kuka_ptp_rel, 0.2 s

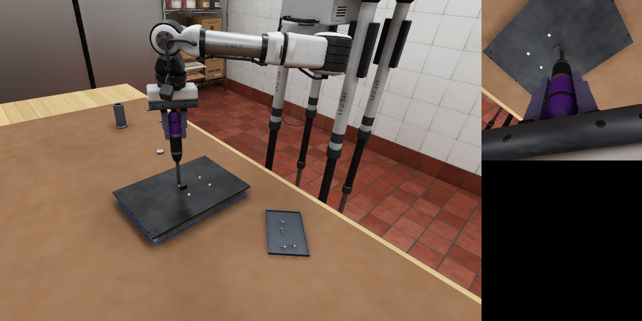R joints -54 100 87 95 80 93 73, 771 59 196, 0 1 -100, 91 -41 0, 29. Torso joints 613. Base. Camera 1101 641 529, -59 -61 -52, -74 67 6

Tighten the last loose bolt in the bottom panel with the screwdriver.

PTP_REL {A1 -0.17, A2 -0.05, A3 0.00, A4 0.23, A5 0.04, A6 -0.13, A7 0.10}
GRIP(0.0)
